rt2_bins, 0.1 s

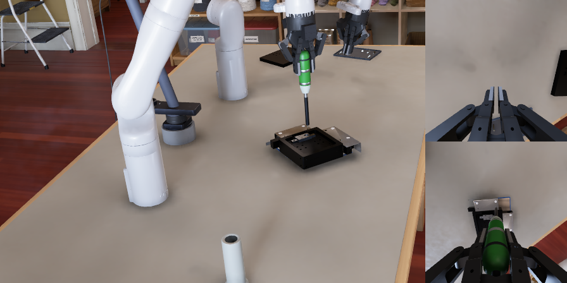R 388 22 233, 2 -2 -100, 77 64 0, 31. L 401 578 86, -25 -4 -97, -89 41 21, 6. Camera 810 -1582 851, -36 82 -44, 93 35 -12

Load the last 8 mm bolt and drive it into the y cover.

0 128 128 128 128 128 128 254 130 147 129 137 120 133 231
